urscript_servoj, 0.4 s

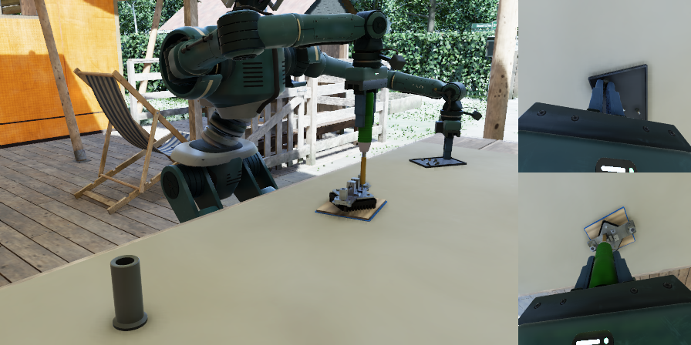R joints 102 21 -91 91 -79 93 70, 462 -47 206, 1 0 -100, 0 -100 0, 31. L joints 51 71 -57 73 -100 83 30, 442 539 16, -1 0 -100, 51 -86 0, 7. Torso joints 315. Base. Camera 1005 -1003 379, -65 71 -26, 74 67 -1
servoj([1.7889, 0.3641, -1.5947, 1.5840, -1.3764, 1.6205, 1.2192]) # right
rq_move(183) # right
servoj([0.8954, 1.2407, -1.0008, 1.2790, -1.7418, 1.4406, 0.5226]) # left
rq_move(238) # left
set_torso([0.315])
set_base([0.000, 0.000, 0.0000])

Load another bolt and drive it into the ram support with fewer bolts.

servoj([1.7835, 0.3640, -1.5985, 1.5844, -1.3783, 1.6196, 1.2191]) # right
rq_move(255) # right
rq_move(254) # left
set_base([0.000, 0.000, 0.0001])
